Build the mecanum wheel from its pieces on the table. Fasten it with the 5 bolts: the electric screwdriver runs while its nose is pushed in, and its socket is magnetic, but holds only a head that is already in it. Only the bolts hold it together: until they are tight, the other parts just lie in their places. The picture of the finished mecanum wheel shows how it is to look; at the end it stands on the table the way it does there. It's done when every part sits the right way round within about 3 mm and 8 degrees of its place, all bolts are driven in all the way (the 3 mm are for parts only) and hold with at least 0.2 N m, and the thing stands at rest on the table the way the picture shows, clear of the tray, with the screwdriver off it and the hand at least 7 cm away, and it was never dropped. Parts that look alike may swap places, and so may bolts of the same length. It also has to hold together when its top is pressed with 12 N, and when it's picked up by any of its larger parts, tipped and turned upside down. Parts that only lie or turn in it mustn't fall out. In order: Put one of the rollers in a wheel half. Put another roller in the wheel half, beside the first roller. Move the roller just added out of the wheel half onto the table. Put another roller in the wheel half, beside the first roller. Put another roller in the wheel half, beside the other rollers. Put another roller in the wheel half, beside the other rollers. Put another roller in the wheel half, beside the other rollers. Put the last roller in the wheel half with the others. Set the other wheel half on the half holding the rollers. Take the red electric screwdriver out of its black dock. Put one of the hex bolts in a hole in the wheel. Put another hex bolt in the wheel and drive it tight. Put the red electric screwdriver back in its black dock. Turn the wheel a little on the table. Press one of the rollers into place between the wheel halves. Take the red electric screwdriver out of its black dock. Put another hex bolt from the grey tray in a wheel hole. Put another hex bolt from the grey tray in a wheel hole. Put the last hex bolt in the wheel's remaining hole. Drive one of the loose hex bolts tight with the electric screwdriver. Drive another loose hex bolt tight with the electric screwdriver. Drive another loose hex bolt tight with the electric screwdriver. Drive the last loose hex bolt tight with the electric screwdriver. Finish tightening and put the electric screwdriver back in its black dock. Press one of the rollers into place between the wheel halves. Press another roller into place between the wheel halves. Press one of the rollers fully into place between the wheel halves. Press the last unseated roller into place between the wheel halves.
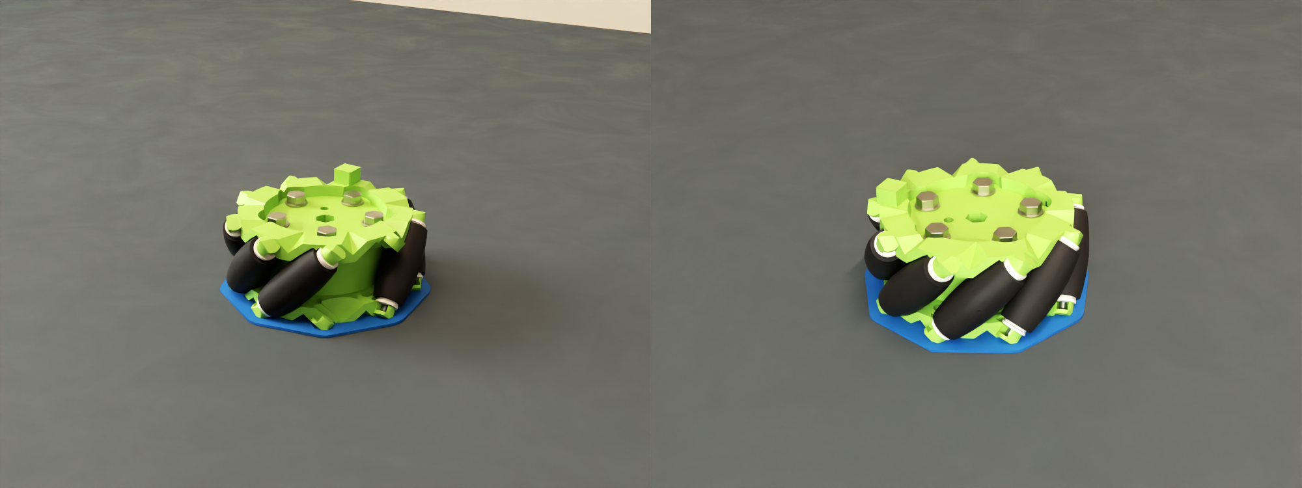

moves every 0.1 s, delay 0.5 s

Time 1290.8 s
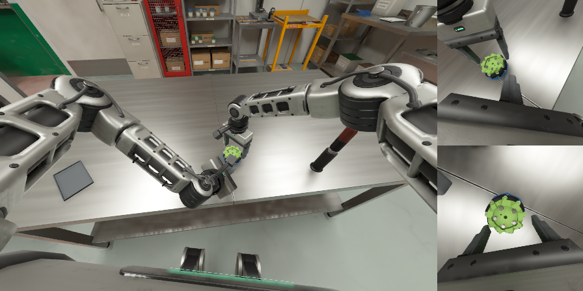C550 R518623347501600501430500571088e564533304 L514614321547560565553540425000e434541311 E505550

hold
R500501500
R500501499
hold
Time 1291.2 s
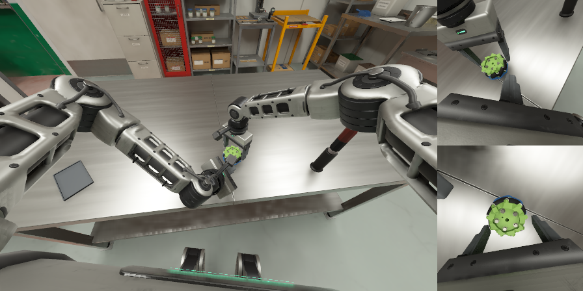C550 R518623346500600500430500572088e564533304 L514614321547560565553540425000e434541311 E505550

hold
R500499501
R500499502
R500499503
R501499503
R502498503
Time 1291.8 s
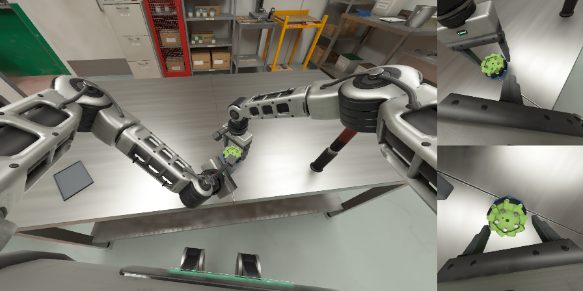C550 R518624346500600500430500572088e565533304 L514614321547560565553540425000e434541311 E505550

R502497503
R502497502
R502497500
R503498498
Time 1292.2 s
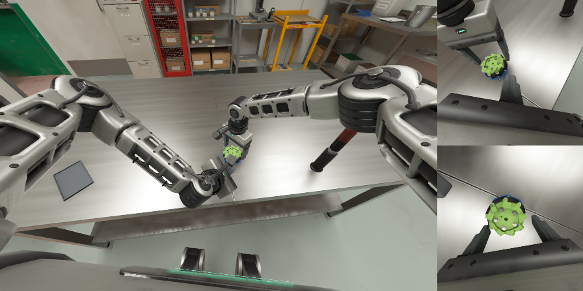C550 R518623347500600500430500572088e564534304 L514614321547560565553540425000e434541311 E505550

R504499497
hold
hold
hold
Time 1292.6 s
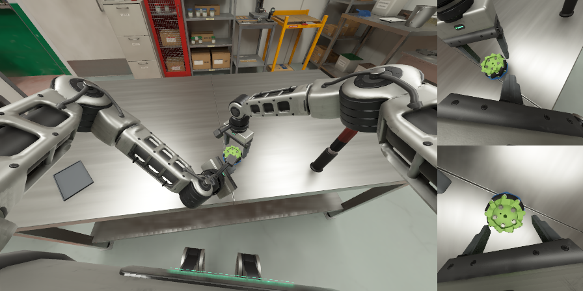C550 R519622348500600500430500572088e565533304 L514614321547560565553540425000e434541311 E505550

hold
hold
hold
hold
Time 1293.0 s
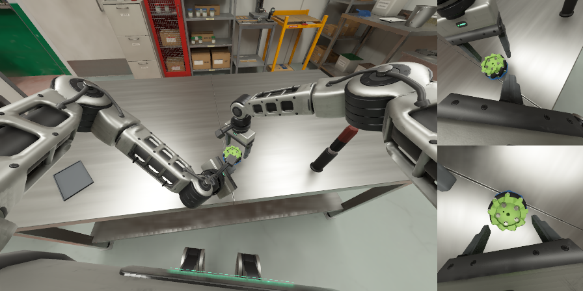C550 R520622347500600500430500572088e566532304 L514614321547560565553540425000e434541311 E505550

hold
R499500499501497501500
R498500498502493502500e503496500
R497500496503485504500
R495500494504477506500
R493501493504473507500
R493500492504473508500e515501497
R494499493503479506500 L501501501e498503499
R496499495502486504500 L502503503e496507498
